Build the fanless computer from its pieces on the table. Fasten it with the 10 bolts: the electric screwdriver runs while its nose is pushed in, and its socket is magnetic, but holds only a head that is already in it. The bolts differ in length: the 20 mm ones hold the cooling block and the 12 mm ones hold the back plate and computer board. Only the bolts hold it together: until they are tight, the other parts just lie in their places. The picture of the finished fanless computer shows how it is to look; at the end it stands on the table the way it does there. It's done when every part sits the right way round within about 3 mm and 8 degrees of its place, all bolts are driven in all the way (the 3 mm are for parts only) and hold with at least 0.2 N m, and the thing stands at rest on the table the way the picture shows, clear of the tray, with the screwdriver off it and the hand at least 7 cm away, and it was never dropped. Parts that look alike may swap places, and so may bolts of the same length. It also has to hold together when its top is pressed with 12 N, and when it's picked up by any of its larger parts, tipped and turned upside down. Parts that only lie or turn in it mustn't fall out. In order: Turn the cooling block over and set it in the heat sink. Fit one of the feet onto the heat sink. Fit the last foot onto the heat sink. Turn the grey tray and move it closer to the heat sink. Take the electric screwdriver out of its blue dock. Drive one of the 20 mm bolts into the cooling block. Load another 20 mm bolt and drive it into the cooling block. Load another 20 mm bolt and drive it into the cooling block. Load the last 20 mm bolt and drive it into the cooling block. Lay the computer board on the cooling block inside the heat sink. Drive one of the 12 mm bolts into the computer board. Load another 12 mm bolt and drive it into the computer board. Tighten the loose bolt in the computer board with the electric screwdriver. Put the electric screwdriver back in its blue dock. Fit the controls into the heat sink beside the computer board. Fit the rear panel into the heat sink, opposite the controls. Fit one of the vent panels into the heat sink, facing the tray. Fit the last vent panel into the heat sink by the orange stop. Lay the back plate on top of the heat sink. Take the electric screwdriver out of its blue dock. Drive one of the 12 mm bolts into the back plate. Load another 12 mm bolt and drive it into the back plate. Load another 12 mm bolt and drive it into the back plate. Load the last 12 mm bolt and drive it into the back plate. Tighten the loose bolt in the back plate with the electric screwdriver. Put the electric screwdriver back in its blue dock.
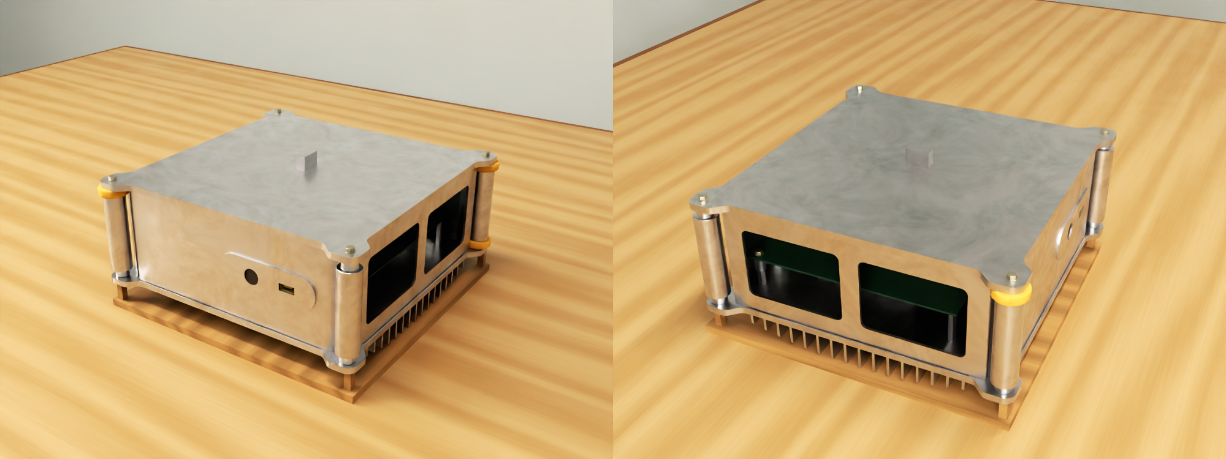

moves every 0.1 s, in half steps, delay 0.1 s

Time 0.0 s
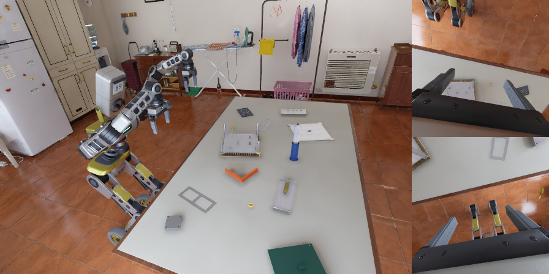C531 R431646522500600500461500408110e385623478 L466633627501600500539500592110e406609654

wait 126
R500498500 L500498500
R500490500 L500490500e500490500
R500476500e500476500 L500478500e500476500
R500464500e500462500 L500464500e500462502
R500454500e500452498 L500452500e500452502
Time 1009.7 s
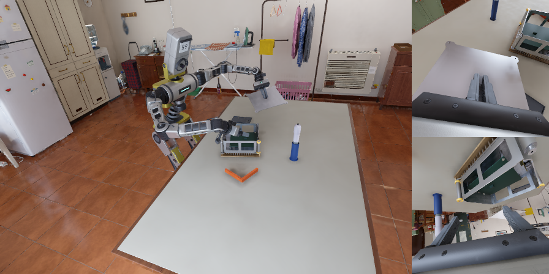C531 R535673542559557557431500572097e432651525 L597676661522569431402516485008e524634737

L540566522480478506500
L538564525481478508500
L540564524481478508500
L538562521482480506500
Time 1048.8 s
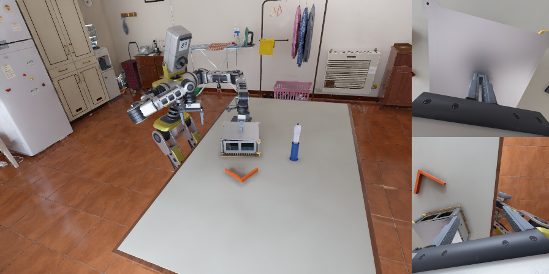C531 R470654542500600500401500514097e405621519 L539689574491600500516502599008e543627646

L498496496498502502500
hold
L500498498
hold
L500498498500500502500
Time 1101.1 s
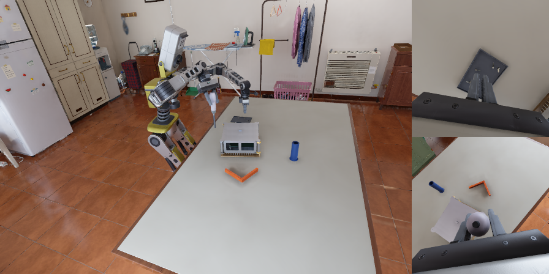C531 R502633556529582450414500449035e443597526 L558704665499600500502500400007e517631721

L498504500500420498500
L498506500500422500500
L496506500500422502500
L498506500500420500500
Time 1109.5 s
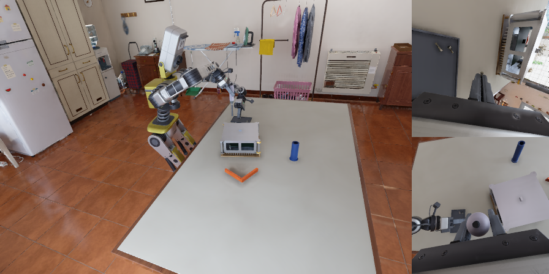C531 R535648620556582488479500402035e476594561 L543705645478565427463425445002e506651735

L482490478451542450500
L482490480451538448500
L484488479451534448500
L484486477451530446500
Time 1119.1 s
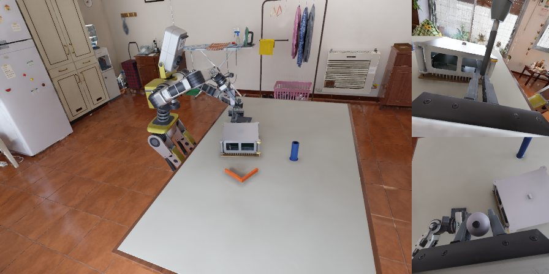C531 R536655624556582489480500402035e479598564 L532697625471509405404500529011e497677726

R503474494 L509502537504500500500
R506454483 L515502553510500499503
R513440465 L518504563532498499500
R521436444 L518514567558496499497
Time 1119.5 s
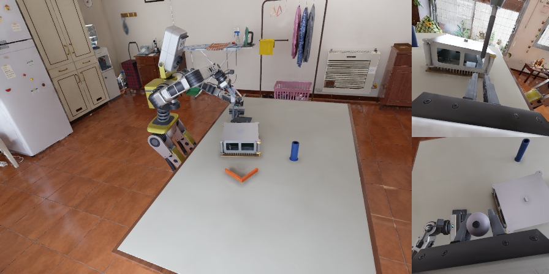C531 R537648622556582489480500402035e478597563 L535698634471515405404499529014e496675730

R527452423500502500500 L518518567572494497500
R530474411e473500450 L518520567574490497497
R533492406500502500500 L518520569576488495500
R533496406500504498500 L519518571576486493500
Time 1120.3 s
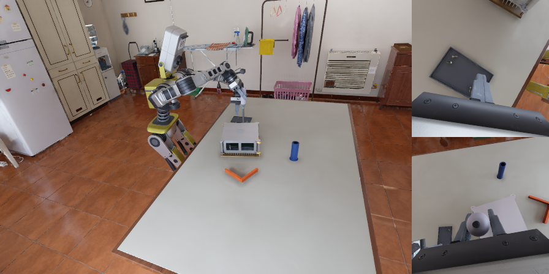C531 R550640585556582486476500403035e468599544 L543705664490594466401489500000e504648740

R534498410500504500500 L513506549553486487500
R534496408 L507504531535492491500
R532496409500504498500 L504502518520496496500
R530498411
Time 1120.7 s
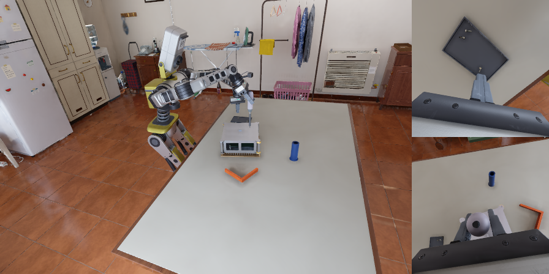C531 R558640565555582485474500403035e465603538 L545706673499600499401499489000e508645736

R530498415500502500500
R527500421498504500500
R523498440
R514496460
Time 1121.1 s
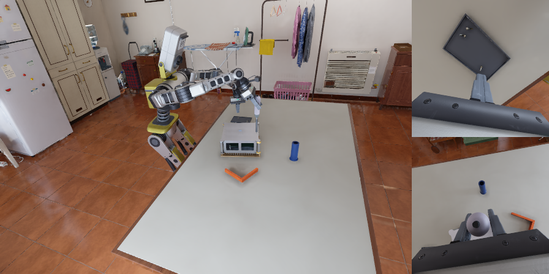C531 R564640547555582483472499404035e465607536 L545706674499600501401499489000e509645735

R506496481
R501496494
hold
R500498500
hold
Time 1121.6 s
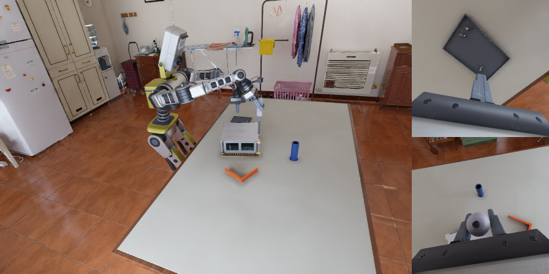C531 R566640543555582483472499404035e466608537 L545706673499600501401499489000e509645735

hold
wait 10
R500500498
R499504494
R499508492
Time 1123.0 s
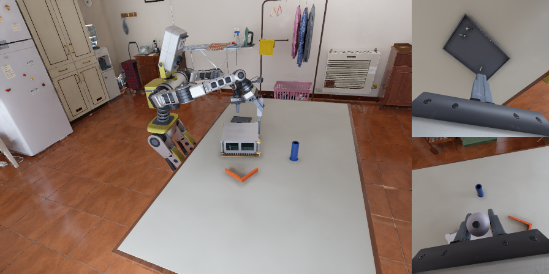C531 R566640543555582483472499404035e466608537 L545706673499600501401499489000e509645735

R499510492
R499508494
R500508496
R498510498
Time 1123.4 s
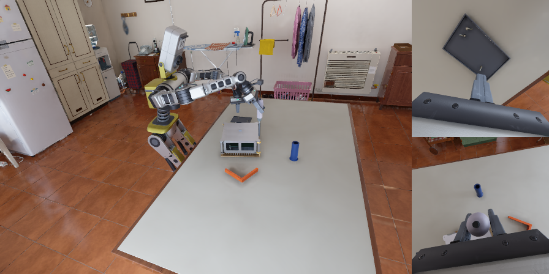C531 R566642541555582483471499404035e466609536 L545706673499600501401499489000e509645735

R498510500
R500510500
R500508502
R498508502
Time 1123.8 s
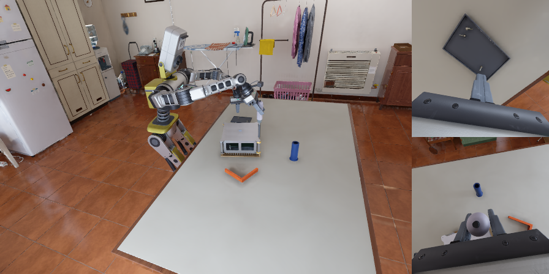C531 R566645541555582483472499404035e466610535 L545706673499600501401499489000e509645735

R498508502 L500500500
R500508500
R500506500
hold
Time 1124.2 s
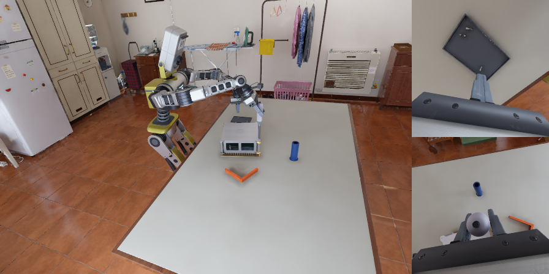C531 R566647541555582483472499404035e466611535 L545706673499600501401499489000e509645735

R498500500
R498500500
R500502500
hold
hold
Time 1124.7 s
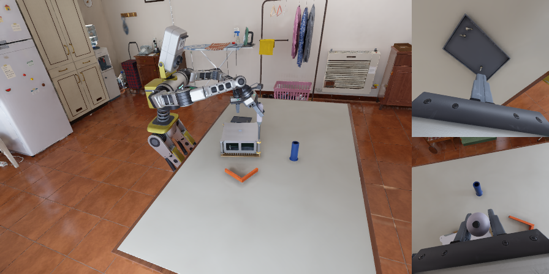C531 R566648541555582483471499404035e465611535 L545706673499600501401499489000e509645735

R498500500
R498502500
R500504500
R500510500
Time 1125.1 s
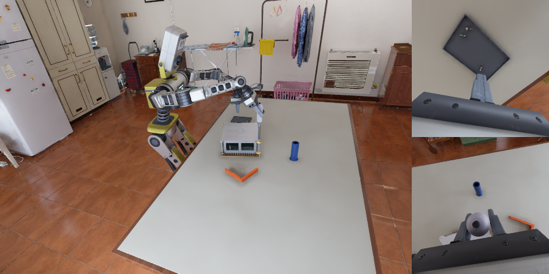C531 R566648541555582483472499404035e465611534 L545706673499600501401499489000e509645735

R500514500e500498500
R500518500
R500518500
hold
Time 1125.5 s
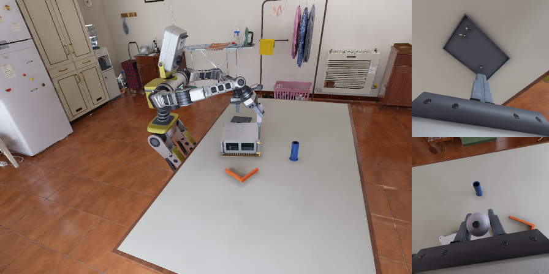C531 R566649542555582483472499404035e465611534 L545706674499600501401499489000e509645735

R498506498
hold
hold
hold
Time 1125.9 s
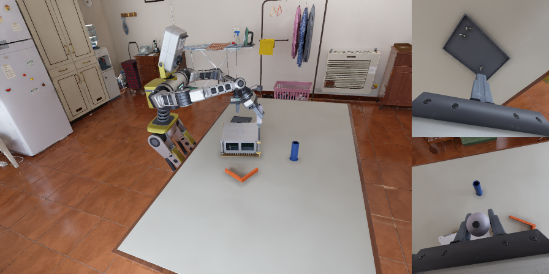C531 R565650541556581483472500404035e465611534 L545706674499600501401499489000e509645735

R500508500
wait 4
R500510500
hold
hold
hold
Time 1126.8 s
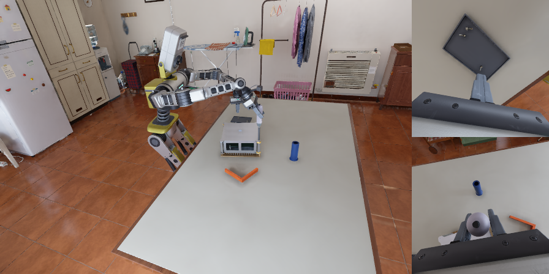C531 R565650542556581483471499404035e465611534 L545706674499600501401499489000e509645735

hold
R500510500
hold
hold
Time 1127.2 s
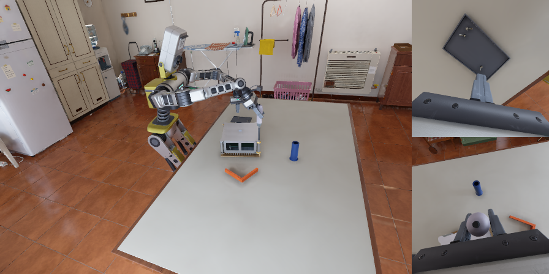C531 R565650542556581483471499404035e465611534 L545706674499600501401499489000e509645735

R500510498
hold
hold
R502510500
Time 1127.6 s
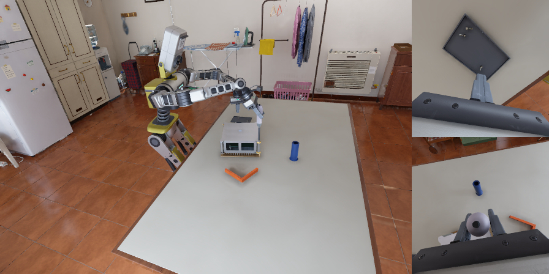C531 R565651541556581483472499404035e465611534 L545706674499600501401499489000e509645735

hold
hold
R500508498
hold
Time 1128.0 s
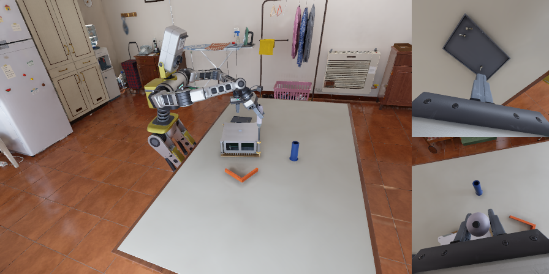C531 R566651542555582483472499404035e465611534 L545706674499600501401499489000e509645735

hold
R500510498
hold
hold
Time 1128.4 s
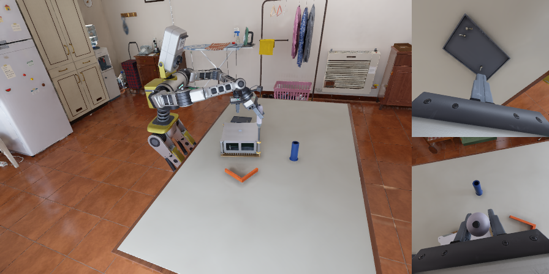C531 R566651541556581483472499404035e465612534 L545706674499600501401499489000e509645735

hold
hold
R500508500
hold
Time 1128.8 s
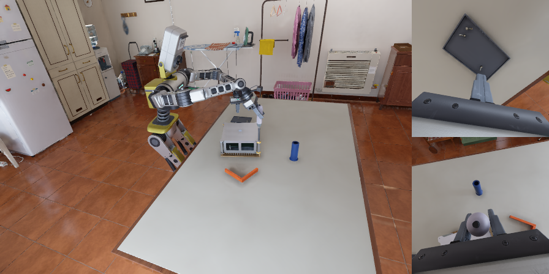C531 R566651541556581483472500404035e465612534 L545706674499600501401499489000e509645735

hold
hold
hold
hold
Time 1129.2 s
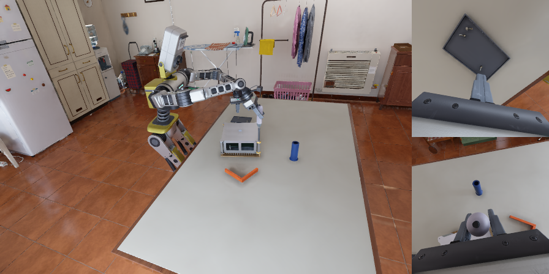C531 R566651541556581483472499404035e465612534 L545706674499600501401499489000e509645735

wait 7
R500498498 L500512496
R500486500 L501530488500504500500
R500468500 L501540486500506500500
R500442500 L499538490
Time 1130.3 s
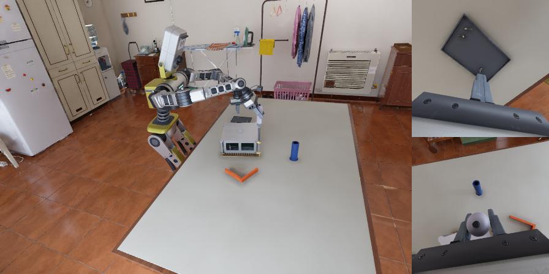C531 R566650541555582483472499404035e465611534 L545709672499600501401499490000e509646734

R500444502 L500530496
R500460502 L502520498
R500480500 L502512496500502500500
L501506492
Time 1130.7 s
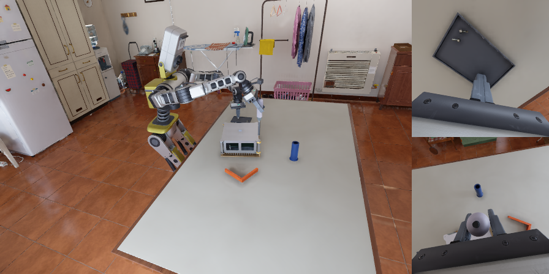C531 R566641541555582483472499404035e466608536 L545716671499600501400499491000e509649732

L501502488
R500498500 L501502486
L501498488
L499494492500500500507
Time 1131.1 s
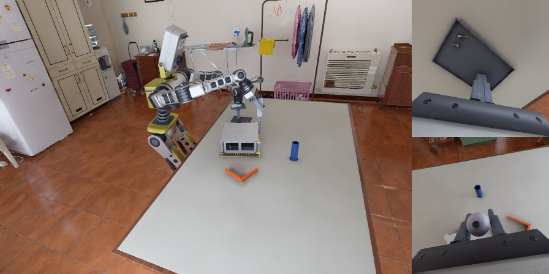C531 R566639541555582483472499404035e466607536 L546716669499600501400499492000e510650730

L500476504
L497456514500500500505
L498454520
L499466516
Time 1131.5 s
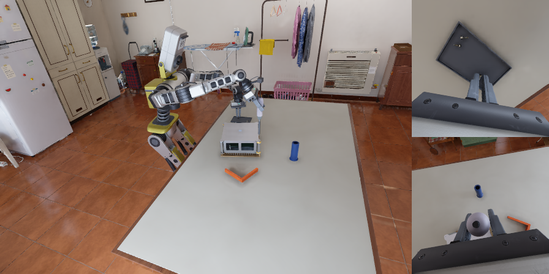C531 R566639541555582483472499404035e466607536 L545711669499600501400499492008e510648731

L499482510
hold
hold
hold
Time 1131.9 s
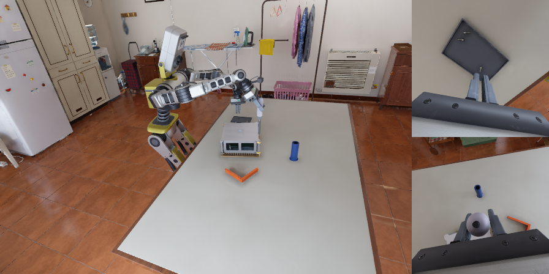C531 R566639541555582483472499404035e466607536 L545707672499600501400499492008e509646733

hold
L500500500
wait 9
L500508502
L499520506
L499534508
L501540506e498506502
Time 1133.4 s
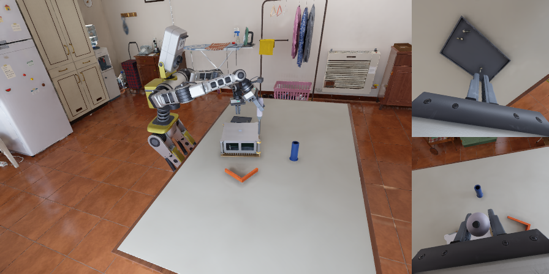C531 R566639541555582483472499404035e466607536 L545709672499600501400499492008e509646733

L502536504
L502528502
L498520500
L500514500
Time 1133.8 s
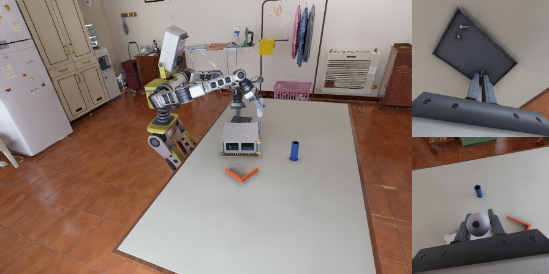C531 R566639541555582483472499404035e466608537 L545717673499600501400499492008e509648733

L500508500
hold
L500502500498500500497
hold
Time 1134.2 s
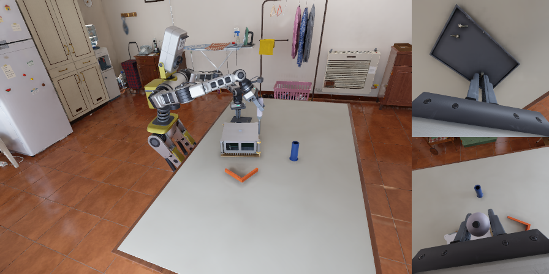C531 R566639541555582483472499404035e466607537 L545718673499600501400499492004e509649733

hold
L498502500500500500497
hold
hold
L498502500500500500506
